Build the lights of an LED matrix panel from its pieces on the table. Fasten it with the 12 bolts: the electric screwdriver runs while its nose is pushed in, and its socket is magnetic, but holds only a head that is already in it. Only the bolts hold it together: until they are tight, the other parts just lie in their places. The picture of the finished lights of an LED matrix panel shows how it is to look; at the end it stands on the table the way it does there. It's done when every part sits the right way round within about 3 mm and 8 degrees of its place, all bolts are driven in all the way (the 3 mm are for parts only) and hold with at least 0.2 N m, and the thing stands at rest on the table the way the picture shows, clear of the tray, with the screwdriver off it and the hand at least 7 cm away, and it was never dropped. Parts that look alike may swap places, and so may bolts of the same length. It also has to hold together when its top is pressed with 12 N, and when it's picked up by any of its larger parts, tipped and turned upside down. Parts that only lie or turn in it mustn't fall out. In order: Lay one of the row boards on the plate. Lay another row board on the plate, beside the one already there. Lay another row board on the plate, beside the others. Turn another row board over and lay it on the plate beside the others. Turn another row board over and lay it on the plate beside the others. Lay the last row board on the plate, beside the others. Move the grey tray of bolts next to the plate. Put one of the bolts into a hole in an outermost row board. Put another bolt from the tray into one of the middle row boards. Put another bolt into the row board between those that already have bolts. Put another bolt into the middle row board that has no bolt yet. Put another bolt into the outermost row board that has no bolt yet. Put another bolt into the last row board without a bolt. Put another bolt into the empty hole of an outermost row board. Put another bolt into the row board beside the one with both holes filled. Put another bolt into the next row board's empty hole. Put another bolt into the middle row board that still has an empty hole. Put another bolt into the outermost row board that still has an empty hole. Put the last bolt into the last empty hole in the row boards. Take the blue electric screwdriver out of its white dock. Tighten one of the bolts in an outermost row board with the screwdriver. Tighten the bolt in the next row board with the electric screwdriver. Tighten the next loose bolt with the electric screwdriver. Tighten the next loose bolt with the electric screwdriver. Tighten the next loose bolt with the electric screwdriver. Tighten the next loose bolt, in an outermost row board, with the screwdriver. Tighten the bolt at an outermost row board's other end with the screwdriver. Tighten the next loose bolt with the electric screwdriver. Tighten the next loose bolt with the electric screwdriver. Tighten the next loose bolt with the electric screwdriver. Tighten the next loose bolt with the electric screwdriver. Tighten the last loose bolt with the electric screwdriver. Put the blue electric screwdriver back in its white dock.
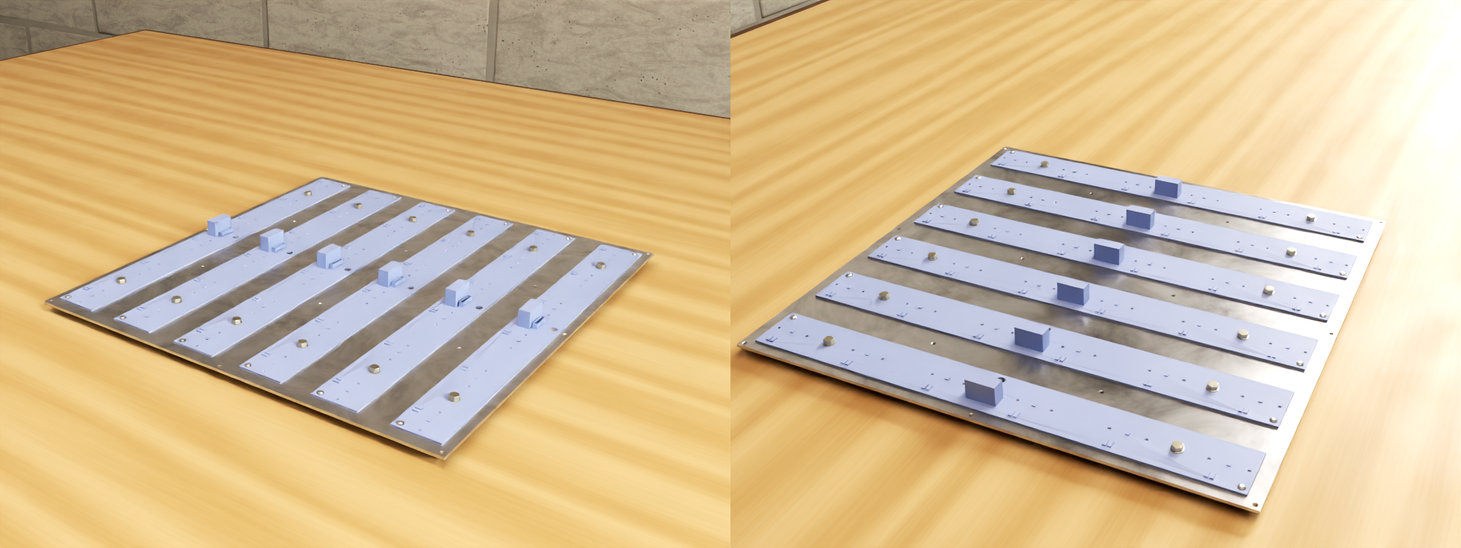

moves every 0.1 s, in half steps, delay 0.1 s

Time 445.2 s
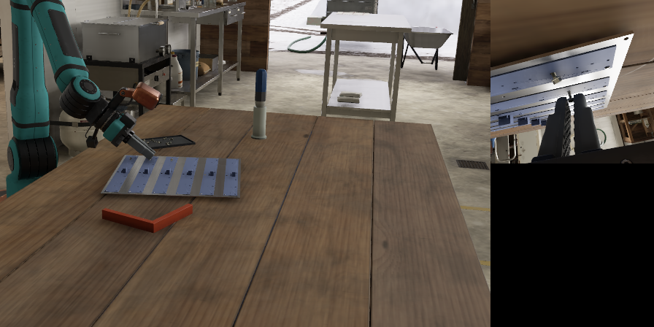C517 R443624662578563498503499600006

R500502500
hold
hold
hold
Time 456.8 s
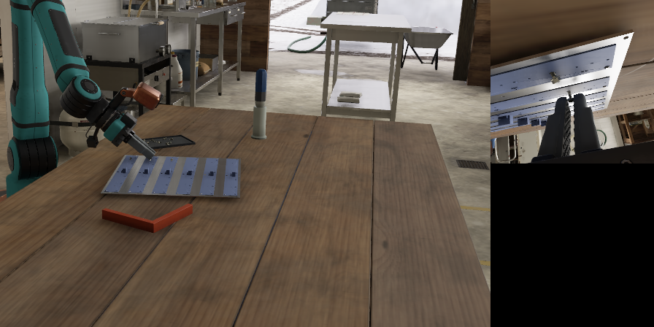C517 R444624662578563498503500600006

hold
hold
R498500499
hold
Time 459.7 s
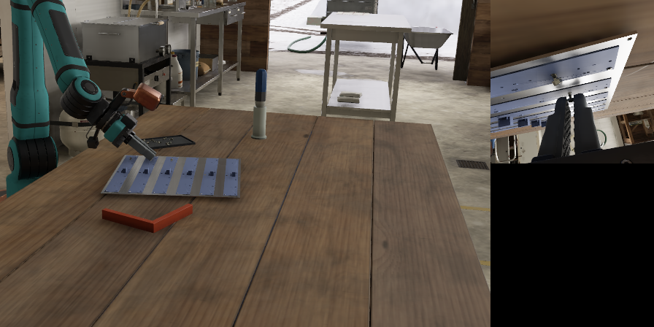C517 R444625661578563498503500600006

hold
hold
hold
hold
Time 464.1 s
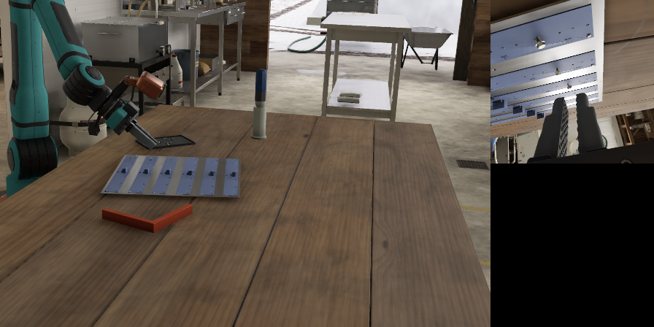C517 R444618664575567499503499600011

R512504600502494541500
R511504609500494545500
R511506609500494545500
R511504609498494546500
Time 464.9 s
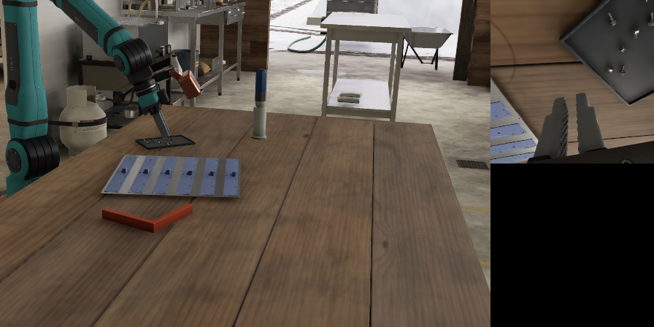C517 R449619697535594502496500600011

R506502605498494544500
R506506594500494540500
R504512581499496536500
R504522557499498525500
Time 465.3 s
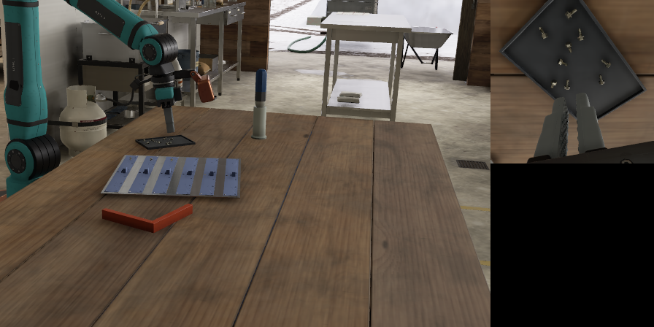C517 R450620713511599500493500600011

R501530537501498515500
R502528518
R501518509
R501508503
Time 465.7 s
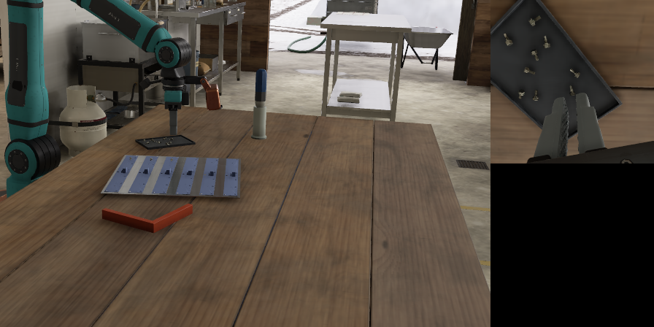C517 R450625720499600500492500600011

hold
hold
hold
R499498502
hold
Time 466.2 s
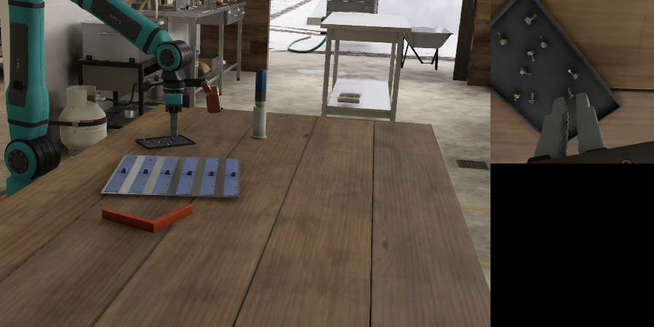C517 R451626721499600501492499600011

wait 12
R497500501500502500500
R500500500500504500500
R500502500499506502500
R500504500499506502500
R497508501
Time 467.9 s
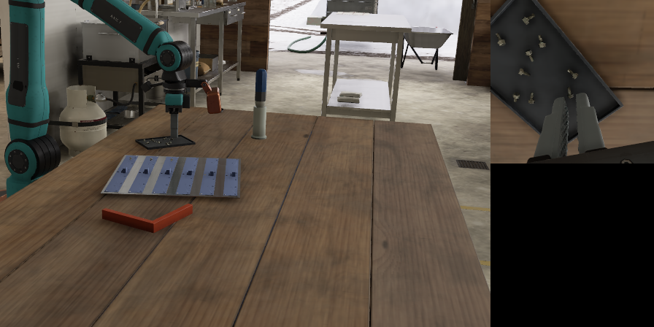C517 R451626721499600501494499600011

R497510501
R497510501
R499510502
R500508500
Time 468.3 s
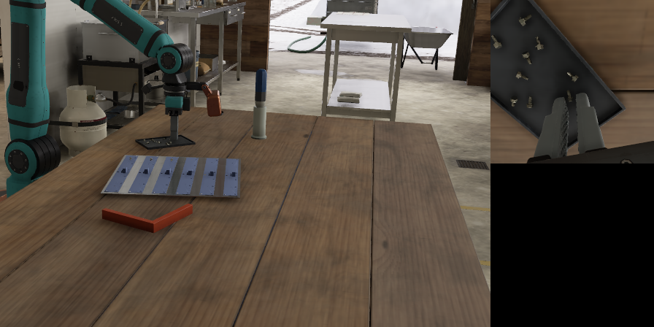C517 R451628721498600500495499600011

hold
hold
R500502500501500498490
hold
hold
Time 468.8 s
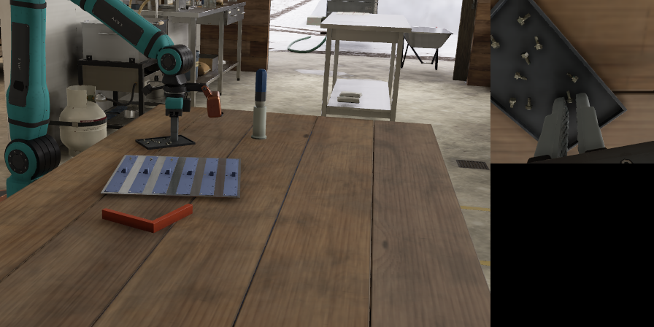C517 R451629721498600500495499600010

hold
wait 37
R497494501
R497482501
R497460501
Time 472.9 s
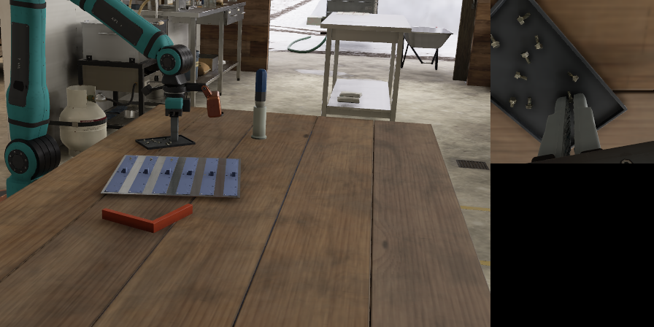C517 R451629721499600501495499600006

R496438499
R500438489500500496500
R505454476500500489500
R512474455501500481500
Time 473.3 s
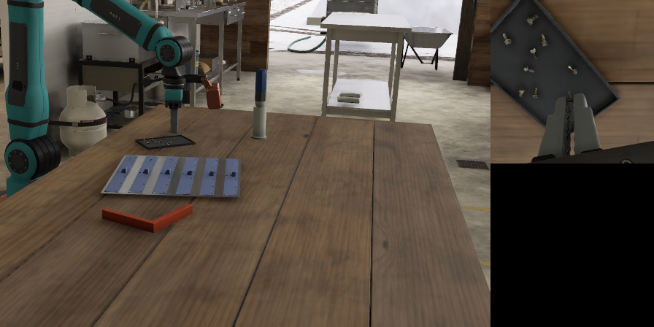C517 R451622720500600501495499600006

R521488433500500470500
R530492415501498462500
R537492401502498456500
R541492396500498453500
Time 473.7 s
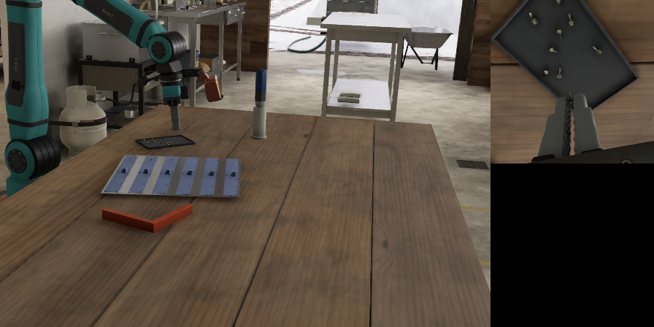C517 R454619711513599502495499600006

R542492394501500451500
R539492395501500451500
R538490392500500453500
R537490390500500453500
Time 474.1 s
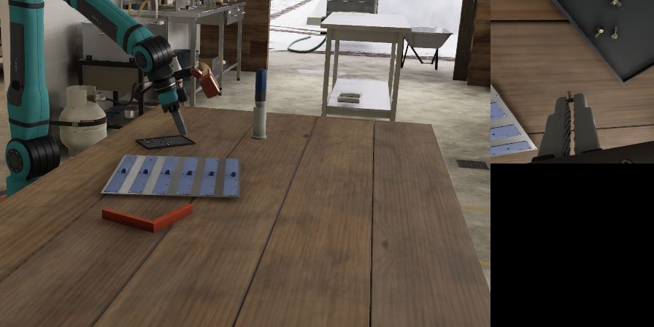C517 R460618697535594504494498600006

R538488386500500453500
R536490387500500453500
R532494392500500453500
R525502409499500461500
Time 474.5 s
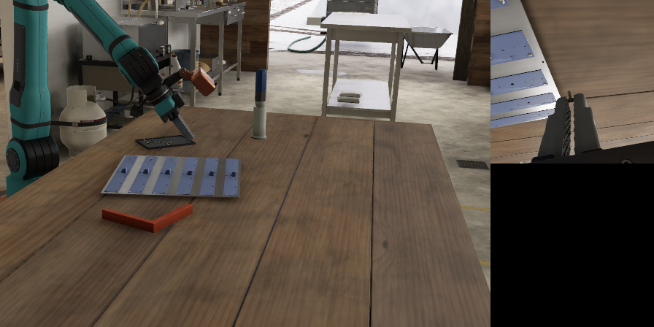C517 R468616677561579505493499600006

R518512430500500470500
R510522457501500481500
R504530478
R500528494500500494500
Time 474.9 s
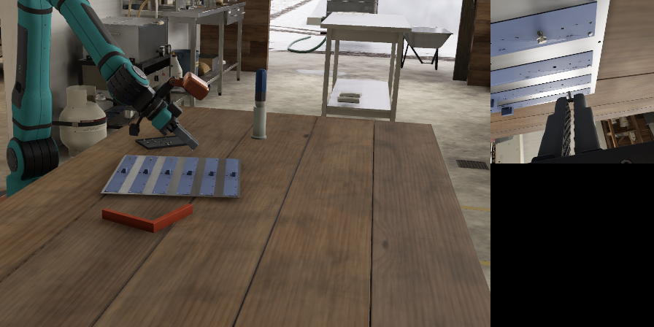C517 R471618664574567506493499600006

R498520499
R497510503
hold
hold
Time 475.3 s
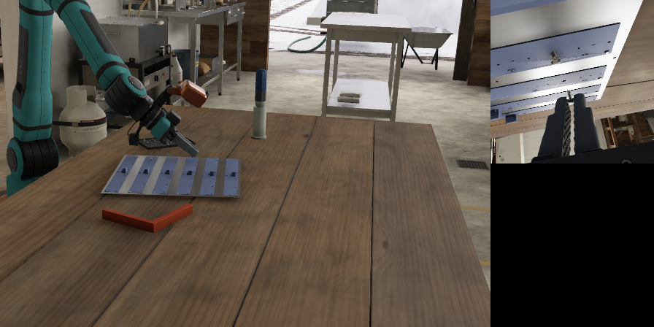C517 R472622663576565506493499600006

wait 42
R497498501
hold
R496500499
R496504499
R497508497
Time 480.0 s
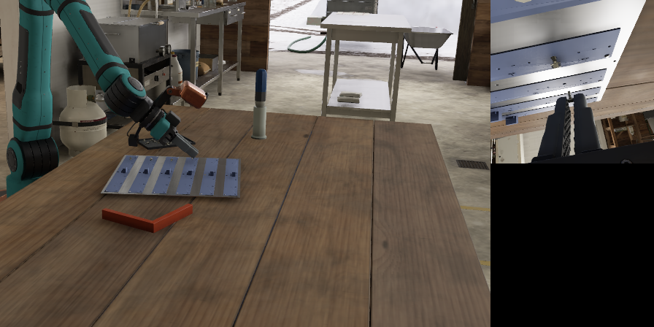C517 R471623663576565506493499600006

hold
R498504499
R496502500
hold
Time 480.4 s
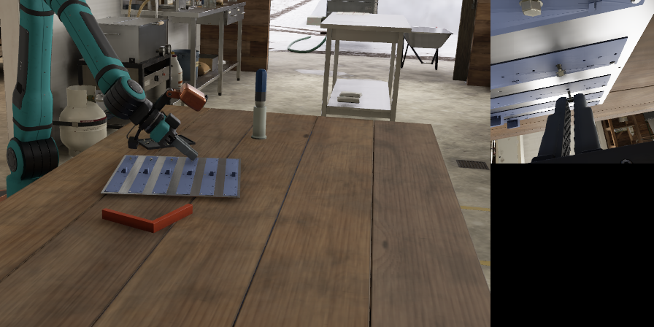C517 R471624662576565506492499600006

R496500500
R497500501
hold
hold
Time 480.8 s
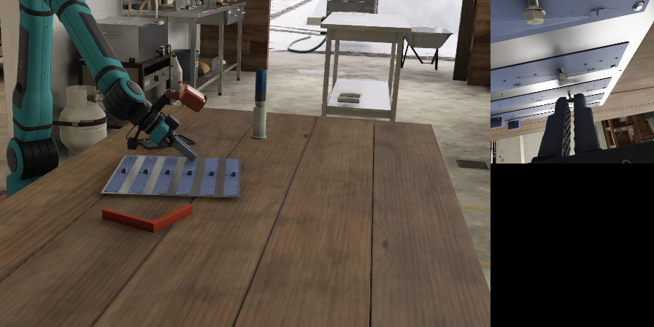C517 R471625662576565506493499600006

R499500502
hold
R501502503
hold
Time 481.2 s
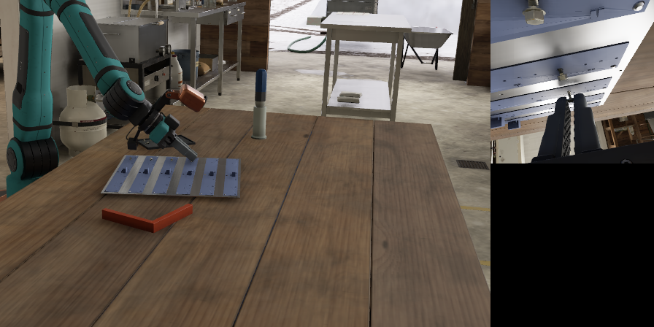C517 R471625662576565506493499600006

R499500502
R497498501
hold
R497500501
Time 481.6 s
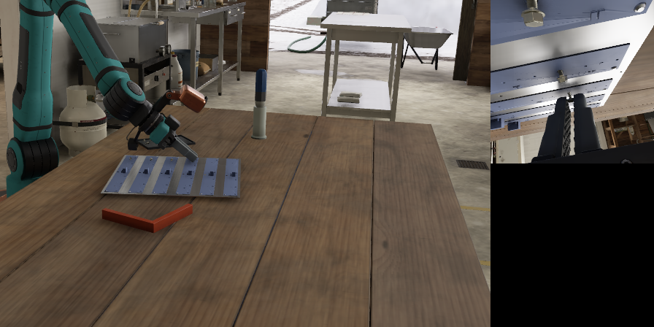C517 R471625662576565506493499600006

hold
hold
R497500503499500502500
hold
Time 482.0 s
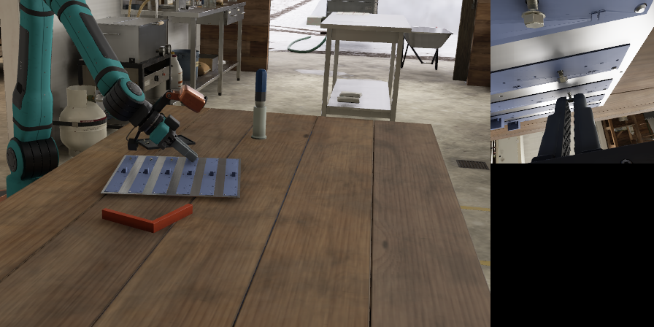C517 R471625662576565506493499600006

hold
hold
hold
hold
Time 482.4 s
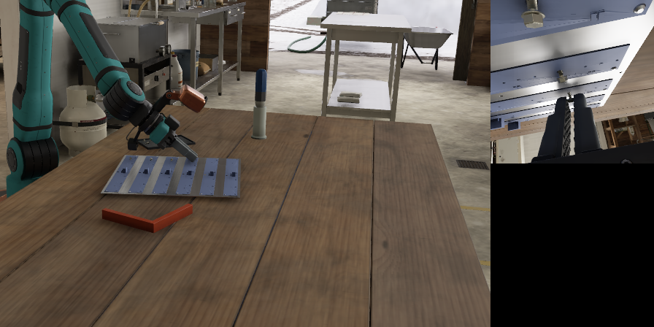C517 R471625662576565506493499600006

hold
hold
hold
hold
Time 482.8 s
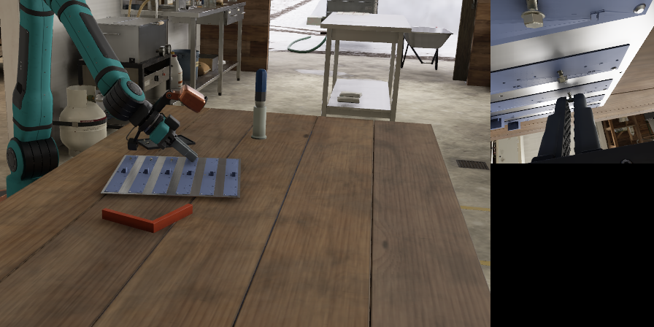C517 R471625662576565506493500600006

hold
hold
hold
hold
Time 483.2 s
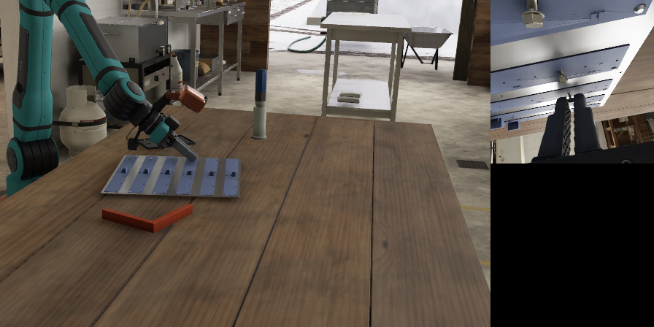C517 R471625662576565506493500600006

hold
hold
hold
hold
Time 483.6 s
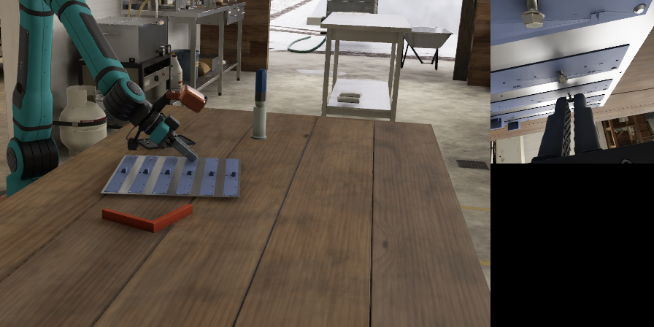C517 R471625662576565506493500600006

hold
hold
hold
hold
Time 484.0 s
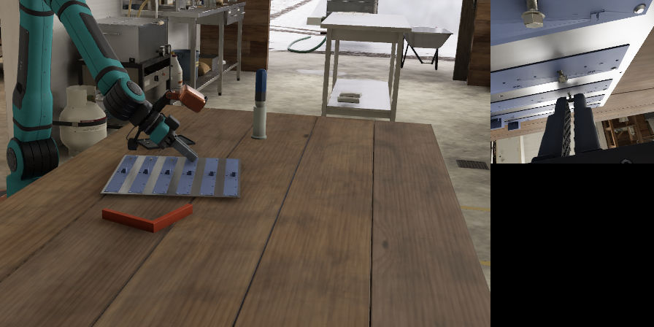C517 R471625662576565506493500600006

hold
hold
hold
hold
